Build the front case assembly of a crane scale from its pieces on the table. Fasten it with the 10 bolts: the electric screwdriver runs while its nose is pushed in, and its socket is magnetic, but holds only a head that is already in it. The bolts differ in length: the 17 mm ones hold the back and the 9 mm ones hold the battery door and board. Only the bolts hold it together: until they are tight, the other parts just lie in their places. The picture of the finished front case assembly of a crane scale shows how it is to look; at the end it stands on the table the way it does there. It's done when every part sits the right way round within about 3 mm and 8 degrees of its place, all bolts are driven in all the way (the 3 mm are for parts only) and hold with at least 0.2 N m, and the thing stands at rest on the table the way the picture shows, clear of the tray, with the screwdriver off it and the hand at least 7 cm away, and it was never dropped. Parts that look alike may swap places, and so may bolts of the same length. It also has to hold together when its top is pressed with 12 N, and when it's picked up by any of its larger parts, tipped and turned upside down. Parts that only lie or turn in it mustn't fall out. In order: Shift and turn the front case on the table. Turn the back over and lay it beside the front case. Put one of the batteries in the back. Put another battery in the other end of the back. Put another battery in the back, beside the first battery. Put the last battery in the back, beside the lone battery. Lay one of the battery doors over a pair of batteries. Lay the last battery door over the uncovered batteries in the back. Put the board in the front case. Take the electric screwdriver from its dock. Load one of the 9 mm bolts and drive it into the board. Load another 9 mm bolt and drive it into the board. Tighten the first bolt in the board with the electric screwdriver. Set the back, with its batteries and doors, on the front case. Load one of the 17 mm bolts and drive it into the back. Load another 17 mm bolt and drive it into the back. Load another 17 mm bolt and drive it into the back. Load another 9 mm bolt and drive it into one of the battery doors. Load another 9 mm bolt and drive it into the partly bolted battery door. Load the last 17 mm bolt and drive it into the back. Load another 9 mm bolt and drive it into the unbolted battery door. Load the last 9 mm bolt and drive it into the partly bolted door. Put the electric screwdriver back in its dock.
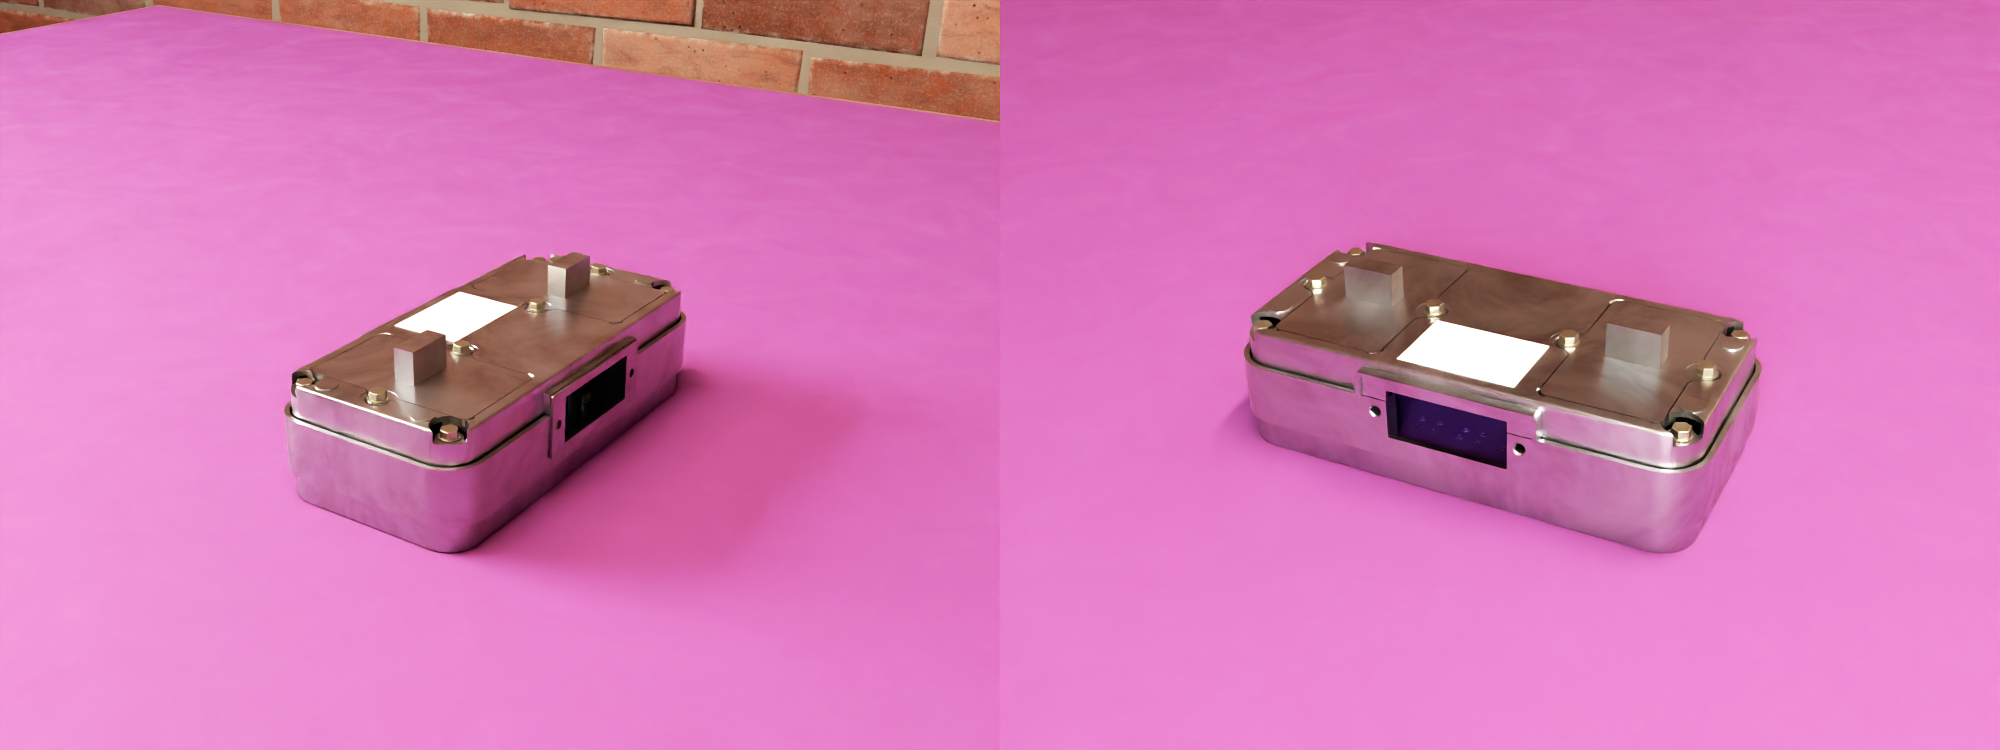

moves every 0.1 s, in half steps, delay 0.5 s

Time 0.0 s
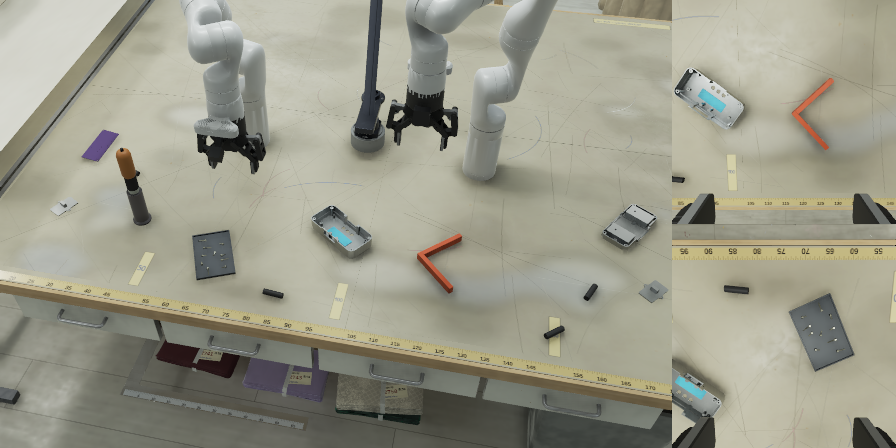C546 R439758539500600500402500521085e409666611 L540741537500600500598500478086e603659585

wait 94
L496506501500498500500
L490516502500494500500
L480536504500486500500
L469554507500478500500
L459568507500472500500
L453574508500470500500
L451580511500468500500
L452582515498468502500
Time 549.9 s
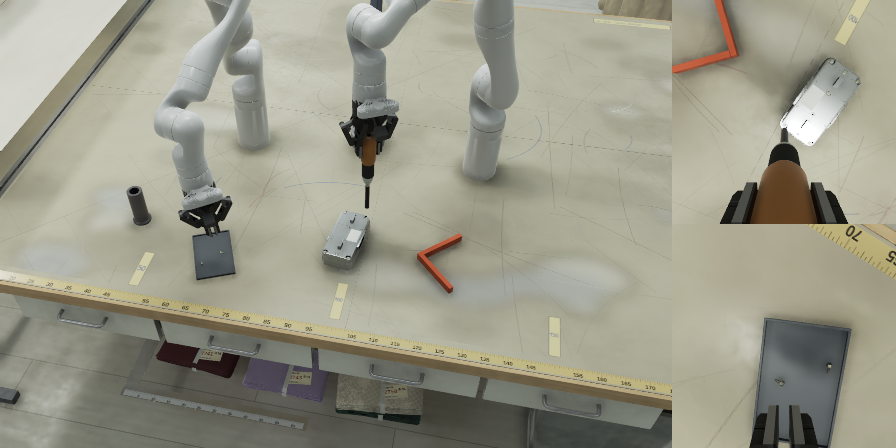C546 R419807536507600501405507470007e440674591 L515764561501600499404501473036e575657604

hold
hold
hold
R500500500
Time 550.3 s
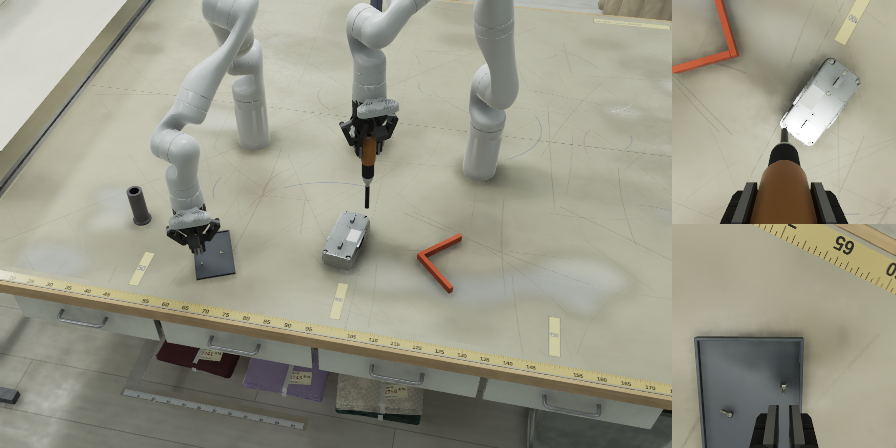C546 R411817532500600501402500478007e441683580 L515764561501600499404501473036e575657604

hold
hold
hold
hold
hold
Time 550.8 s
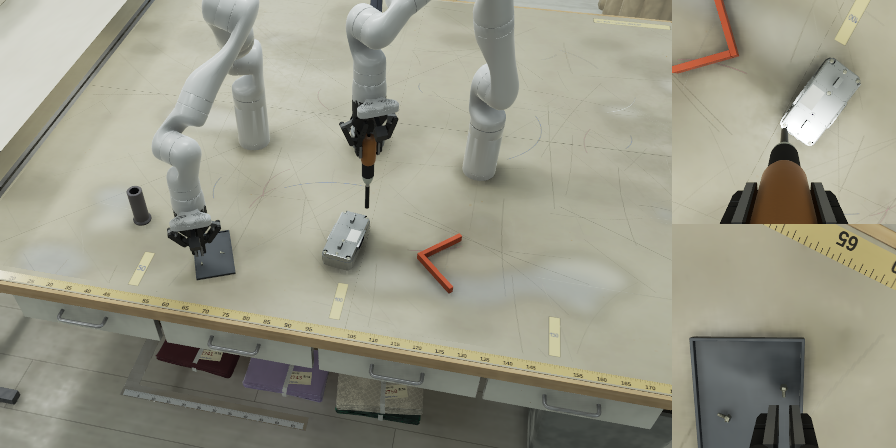C546 R411818532500600500402500478007e441683580 L515764561501600499404501473036e575657604

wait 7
R498506502
R499512504
R498522511
R498526511
R498524511
R501518504
R500510500
hold
hold
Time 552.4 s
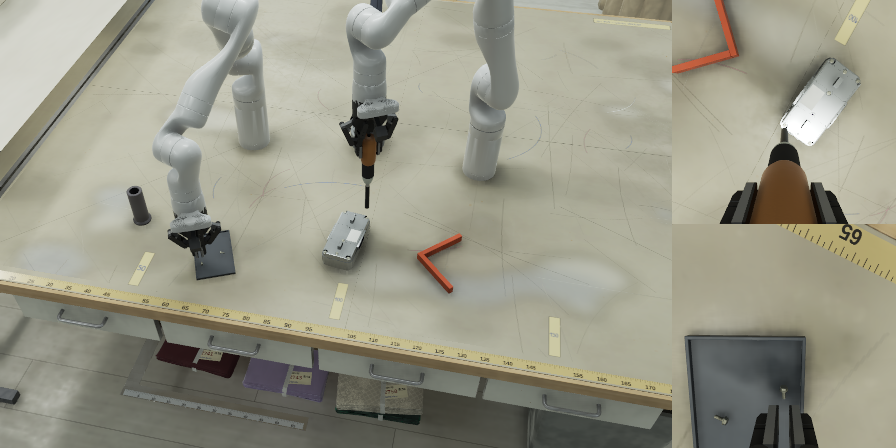C546 R411821533500600500402500478007e440684579 L515764561501600499404501473036e575657604

hold
hold
hold
hold
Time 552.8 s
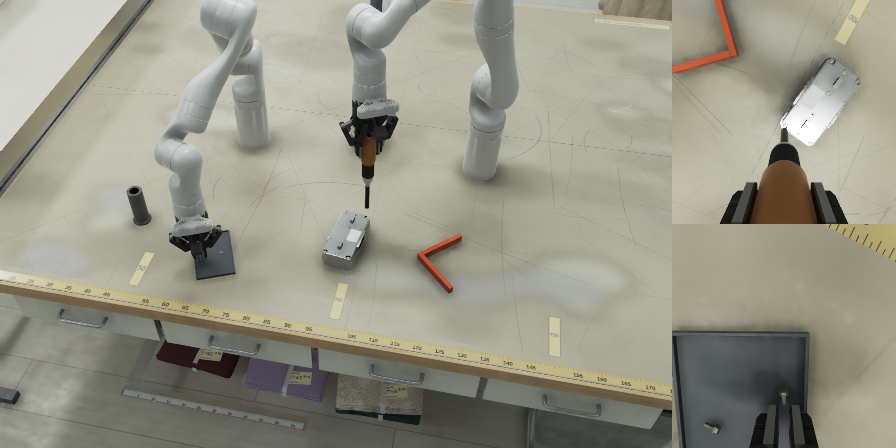C546 R411824534500600501402500478007e440686578 L515764561501600499404501474036e575657604

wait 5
R500502500
R500504500
R500508500
R500510500
R500512500
R500510500
R500508502
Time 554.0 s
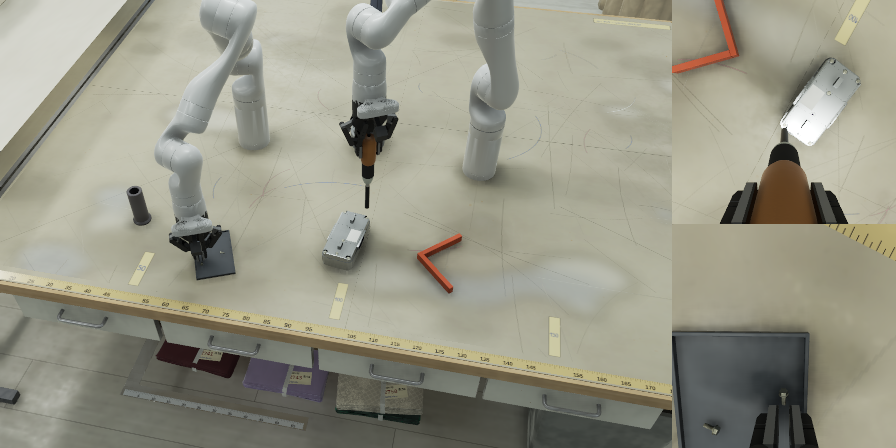C546 R411824534500600500402500478007e440686577 L515764561501600499404501473036e575657604

R500508502
hold
R500506502500500498493
hold
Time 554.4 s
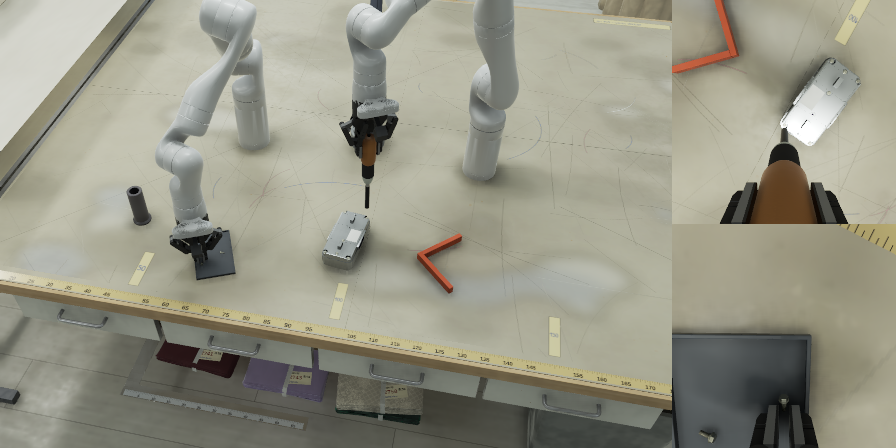C546 R411826534500600500402500478007e440687577 L515764561501600499404501473036e575657604

hold
hold
hold
hold
hold
